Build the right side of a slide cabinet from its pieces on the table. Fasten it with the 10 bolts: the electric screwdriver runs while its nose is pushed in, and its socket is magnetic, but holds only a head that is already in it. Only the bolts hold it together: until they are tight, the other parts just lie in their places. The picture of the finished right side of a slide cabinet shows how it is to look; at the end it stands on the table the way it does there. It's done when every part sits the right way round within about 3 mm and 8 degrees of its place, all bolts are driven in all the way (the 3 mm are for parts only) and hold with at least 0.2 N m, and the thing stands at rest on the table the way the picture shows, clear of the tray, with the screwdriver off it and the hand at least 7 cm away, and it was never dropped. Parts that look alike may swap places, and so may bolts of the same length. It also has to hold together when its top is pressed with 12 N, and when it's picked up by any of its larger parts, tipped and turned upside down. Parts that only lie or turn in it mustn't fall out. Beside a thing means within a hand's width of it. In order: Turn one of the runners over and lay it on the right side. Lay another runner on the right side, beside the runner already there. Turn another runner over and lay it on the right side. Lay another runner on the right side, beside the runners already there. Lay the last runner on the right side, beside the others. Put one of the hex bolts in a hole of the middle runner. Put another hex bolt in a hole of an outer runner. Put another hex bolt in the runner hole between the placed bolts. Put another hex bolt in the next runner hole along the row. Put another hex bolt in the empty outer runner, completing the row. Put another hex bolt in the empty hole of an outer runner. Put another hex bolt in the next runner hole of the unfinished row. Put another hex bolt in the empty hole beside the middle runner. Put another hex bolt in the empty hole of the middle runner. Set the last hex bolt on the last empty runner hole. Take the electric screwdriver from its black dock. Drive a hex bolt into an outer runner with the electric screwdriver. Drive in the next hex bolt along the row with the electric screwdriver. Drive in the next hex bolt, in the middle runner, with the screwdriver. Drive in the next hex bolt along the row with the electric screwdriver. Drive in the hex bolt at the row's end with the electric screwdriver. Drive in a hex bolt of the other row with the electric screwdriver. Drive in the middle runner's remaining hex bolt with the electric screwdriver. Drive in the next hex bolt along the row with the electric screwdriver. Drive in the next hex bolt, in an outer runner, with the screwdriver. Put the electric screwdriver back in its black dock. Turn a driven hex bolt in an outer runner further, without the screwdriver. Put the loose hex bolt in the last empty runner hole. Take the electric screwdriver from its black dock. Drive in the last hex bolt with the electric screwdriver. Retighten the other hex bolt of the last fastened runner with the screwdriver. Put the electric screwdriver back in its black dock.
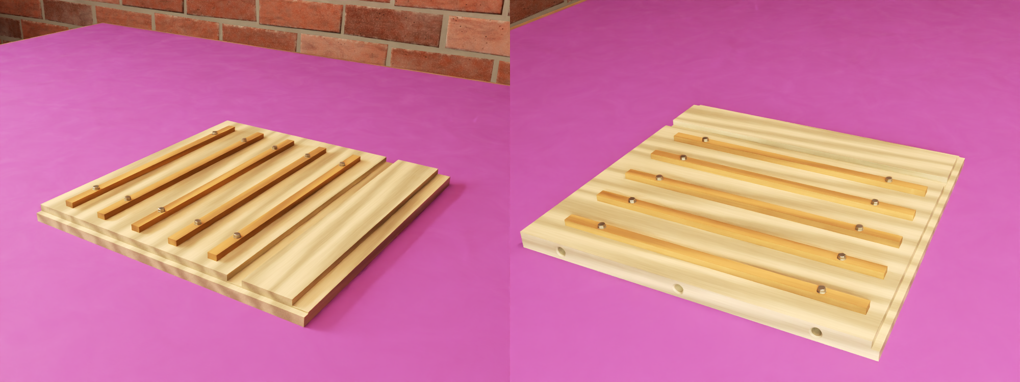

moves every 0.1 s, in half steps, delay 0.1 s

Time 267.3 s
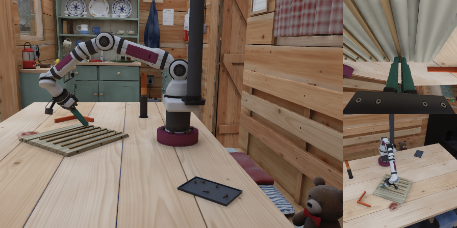C512 R408587586546580540431503573006

R500504500
hold
R500504500
hold
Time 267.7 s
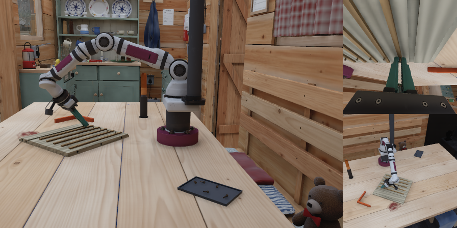C512 R408587586546580540431503573006

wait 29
R500500500500500500514
R500500500500500500507
hold
hold
hold
hold
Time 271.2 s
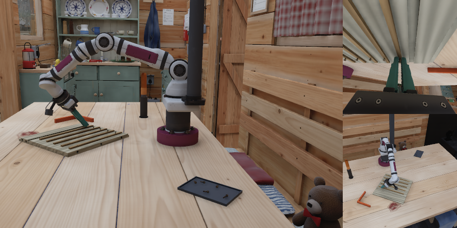C512 R408588586546580540431503573012

R500498500
R499494498
R499486494499496498503
R498480481497488493500
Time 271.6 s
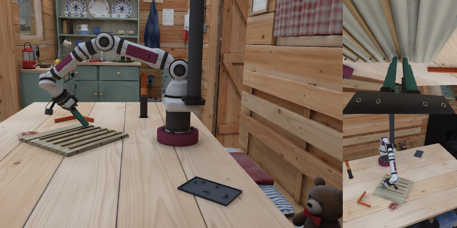C512 R408586586545579540431503572016

R499478463494478487500
R500480443494468481500
R502482427491458476500
R504484417489452470500
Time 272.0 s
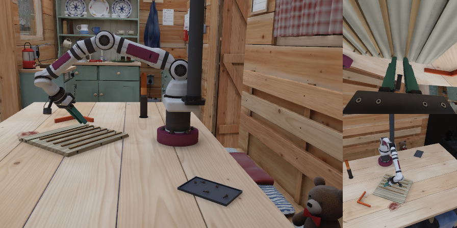C512 R408582577546576545420513558016

R506488412488450468500
R509490408487448466500
R511492409487448466500
R516494409489448466500
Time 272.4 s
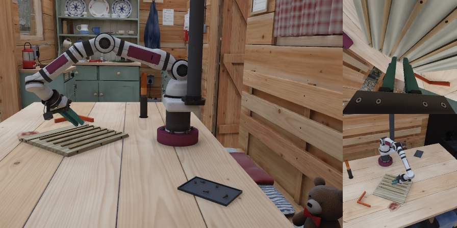C512 R409580559544571556410537524016

R519494408490450467500
R528494406490450467500
R533496408490450467500
R536496411491448465500
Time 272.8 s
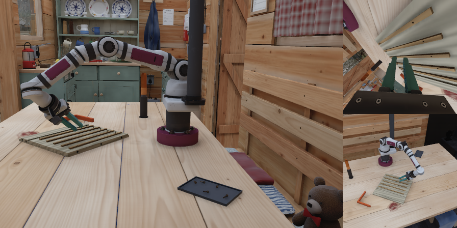C512 R414578539537565566419558488016

R540494414492450464500
R544492418493450466500
R549494419493450466500
R551496420493450466500
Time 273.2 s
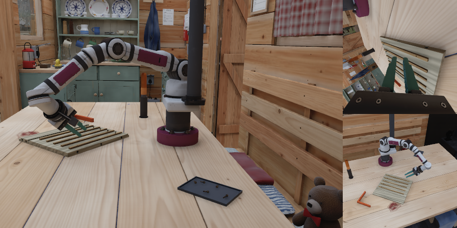C512 R424576520524561576450575456016

R554498420495450465500
R557500421497448464500
R562502423497450464500
R565502426497450464500
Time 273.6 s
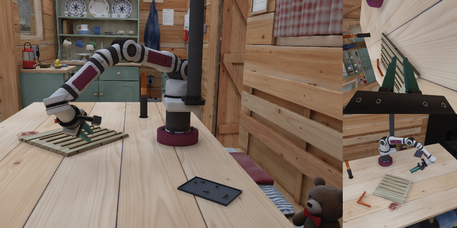C512 R434576506511559580485581443016

R568502427499450465500
R569504429499450465500
R571506430499450465500
R576506435501450464500
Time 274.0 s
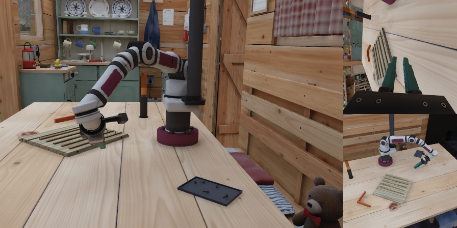C512 R448576491496558581526579445016

R579506438503450463500
R577506443503450463500
R579508446504450465500
R581510450504450465500
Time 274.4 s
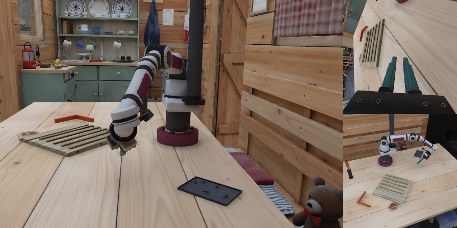C512 R464577478481559579563569464016

R583510451504450465500
R587510454506450464500
R587510458507450466500
R586512463508450465500
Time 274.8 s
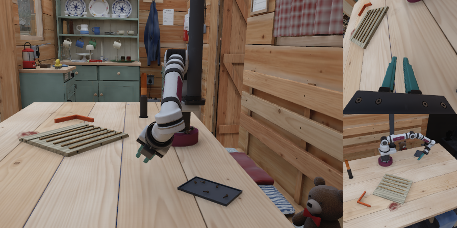C512 R482579469468562572586551494016

R588512466508448465500
R591510472508448465500
R590508476508450465500
R592508480509450467500
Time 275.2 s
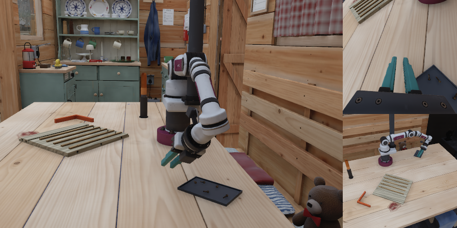C512 R502582462457567561590525535016

R589512484510450469500
R583516489509454472500
R569518493508462474500
R550520495506474480500
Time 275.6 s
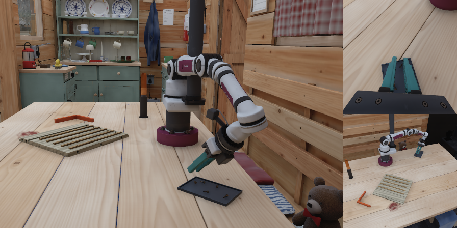C512 R518584459452571552578507562016

R531522495503484488500
R514518498
R504512498
hold
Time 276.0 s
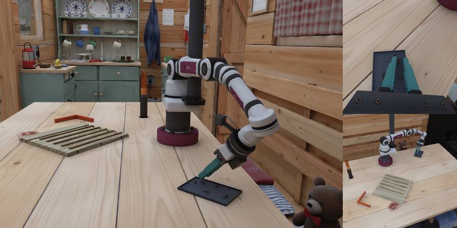C512 R524588459453574549571500570016

hold
hold
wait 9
R500502500500500500495
hold
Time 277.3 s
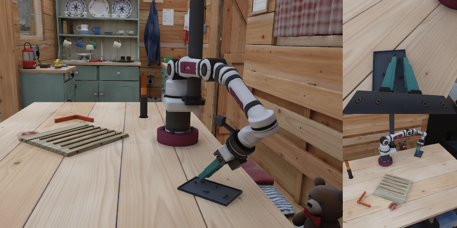C512 R523588459453574548572500570016

R498506501500502500500
R498512501500504500500
R500514500
R500512500
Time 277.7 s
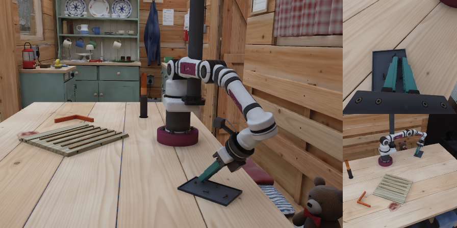C512 R523590459454574549573500569011

R500510500
R500508500
hold
hold
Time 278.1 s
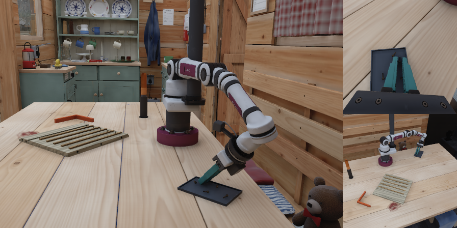C512 R523592459454574549573500569011

R501502497500500500489
hold
R500502500
hold
hold
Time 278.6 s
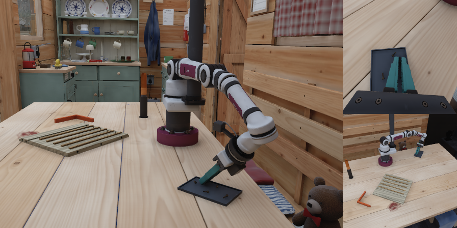C512 R523592459454573550573500569006

hold
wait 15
R500498500
R496494500499502498500
R483486501499504494500
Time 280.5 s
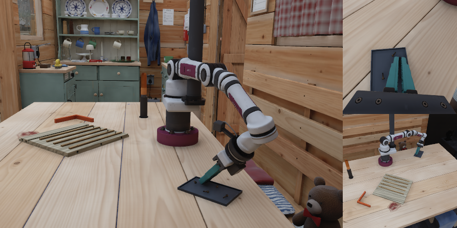C512 R523592459454574549573500568006

R469480505499506487500
R450476510498508481500
R430476514496510476500
R414476519494512472500
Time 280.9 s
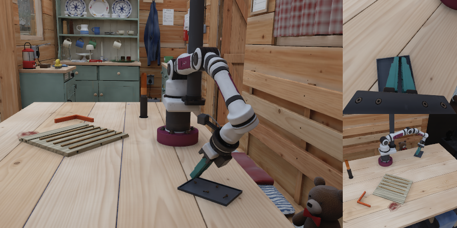C512 R513587460467580550576491564006

R408478520493514470500
R405478523492514468500
R404478526489514470500
R404478531487512471500
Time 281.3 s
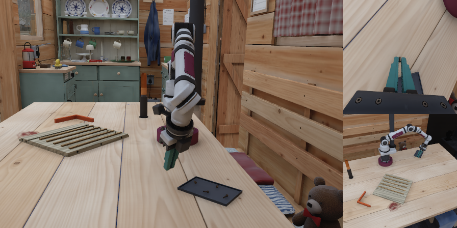C512 R494583465491588546579478557006

R404480535485512472500
R406484540481512473500
R410486543480512476500
R411488545478512477500
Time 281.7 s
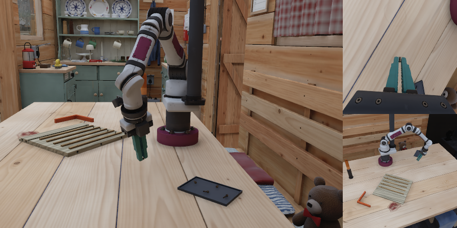C512 R475580473514593534579469553006

R411490547477512478500
R413492551474512481500
R417494553473510484500
R419494554472510486500
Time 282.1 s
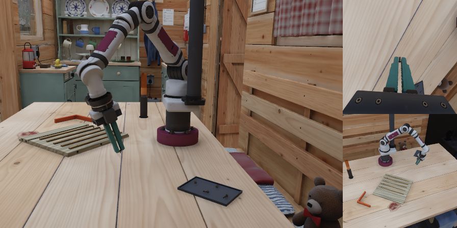C512 R459578482529594516579467552006

R421496558471512489500
R423498562468512493500
R426502564469512494500
R428504568468512497500
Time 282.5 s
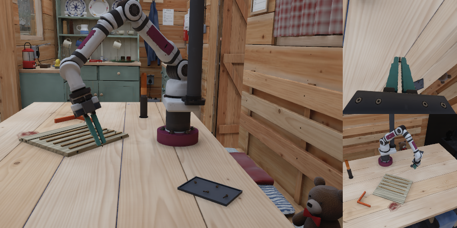C512 R443578494537593492580472553006

R429506570467512500500
R432506573468512502500
R437506573469514503500
R440508571469514505500
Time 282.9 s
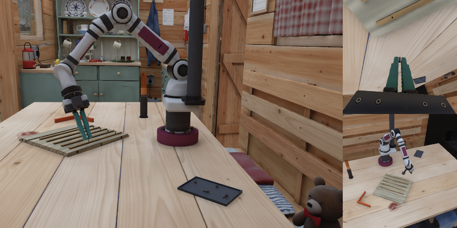C512 R429579508536587466585484550006

R444512565470512507500
R452518555477510508500
R463524543484508507500
R479526525489506505500
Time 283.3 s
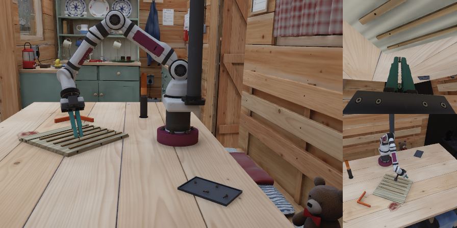C512 R418581521529580447590497544006

R490524511
R497516503
R498510501500500500500
hold
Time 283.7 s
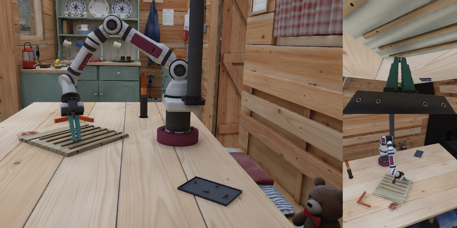C512 R416586523526578444590500543006

hold
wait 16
R502500499
hold
R502502499
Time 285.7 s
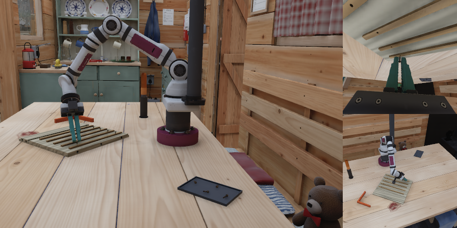C512 R416586523526578444590500543006

hold
R501502502
R501502502
R500502500
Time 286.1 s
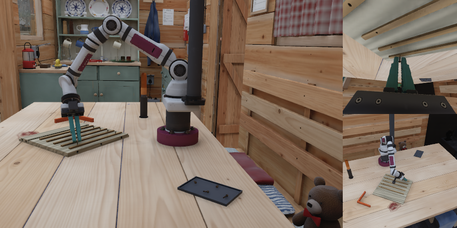C512 R416586523526578444590500543006

R499502498
R500502500
R500502500
R500504500
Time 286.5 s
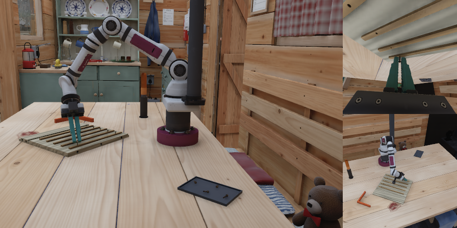C512 R416587523527578444590500543006

R500504500
R500504500
R500504500
hold
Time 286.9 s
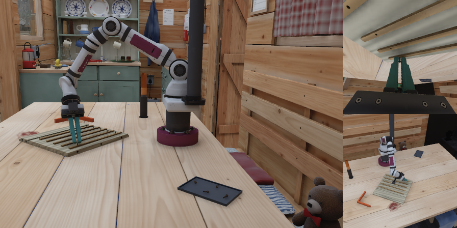C512 R416587523526578444590500543006

hold
hold
hold
hold
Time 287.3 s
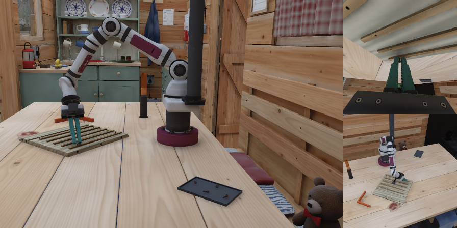C512 R416588523526578444590500543006

hold
hold
hold
hold
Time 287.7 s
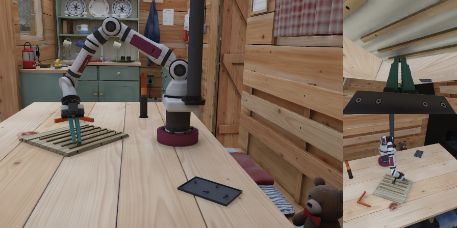C512 R416588523526578444590500543006

hold
hold
hold
hold
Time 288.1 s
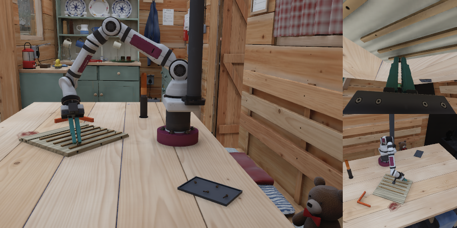C512 R416588523526578444590500543006

hold
hold
hold
hold
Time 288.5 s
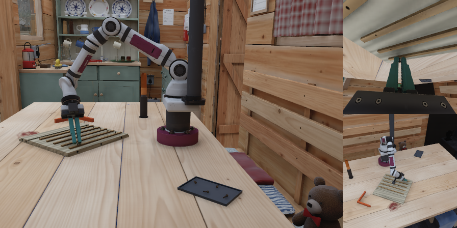C512 R416588523526578444590500543006

hold
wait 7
R500500500500500500514
R500500500500500500507
hold
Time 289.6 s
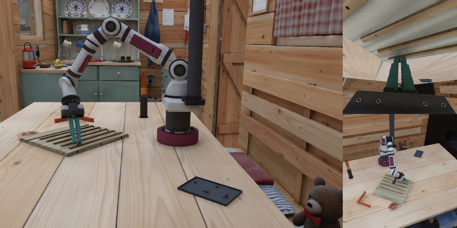C512 R416588523526578444590500543007

hold
R502496499
R502492499
R507486492502500499503
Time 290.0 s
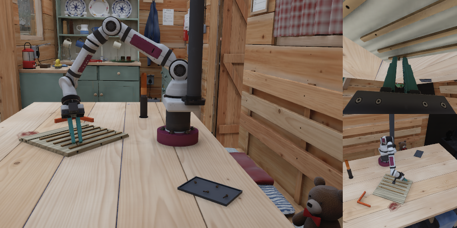C512 R416587523526578444590500543013

R517478484508498499500
R532472470516496497500
R550474455523494496500
R566476442528492494500
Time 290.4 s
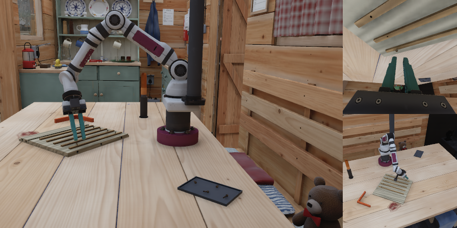C512 R421583519528582450590496544016

R574480436532492492500
R577486432534492493500
R579490431535494495500
R579494433535494495500
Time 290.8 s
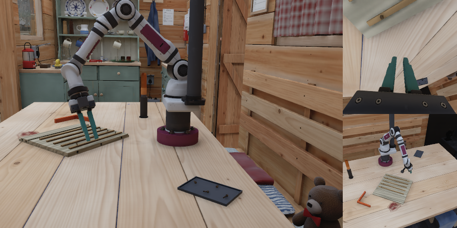C512 R436579505533590473587482546016

R580498435536496497500
R582500434537498499500
R586500437536498501500
R586504439535498504500
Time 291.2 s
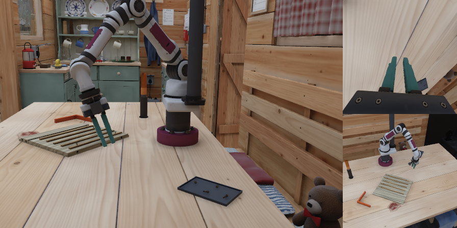C512 R453579492534594499586470542016

R587510440536500508500
R585512441535502510500
R589512444533502514500
R589514444532502516500
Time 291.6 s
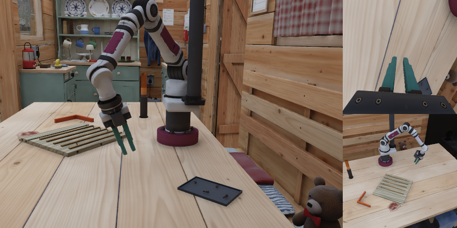C512 R471580480527593524588466533016

R591514443531502519500
R592514447528502522500
R597512452526502523500
R598510455523502527500
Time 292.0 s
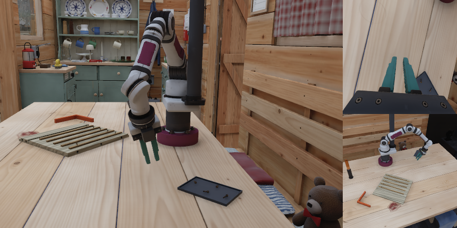C512 R489582470512589544593474526016

R599508457521502528500
R594510461518500529500
R587514469514500526500
R571518478510500522500
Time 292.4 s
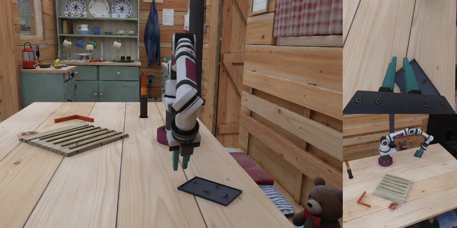C512 R509584461494582557597491524016

R551522486507502516500
R531522490504502509500
R513518494
R503512497
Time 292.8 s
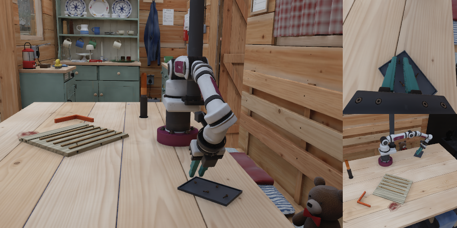C512 R518587459486578561597500523016

hold
hold
R500500500500500500500
hold
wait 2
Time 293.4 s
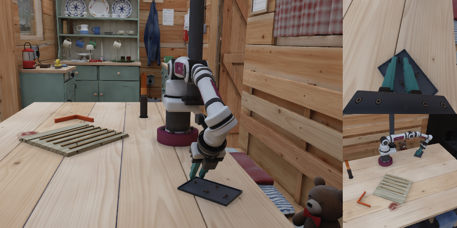C512 R518589458486578561597500523016

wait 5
R500500500500500500497
R500502500
R498504501
R498510501500498500500
R498512501
R500514500500498500500
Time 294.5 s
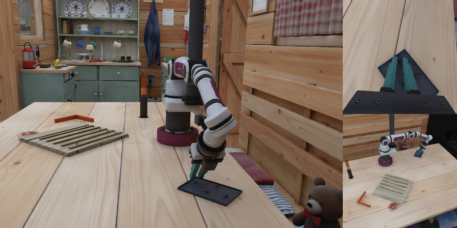C512 R518590459486578561597500523013

R500512500
R500510500
hold
R500502500
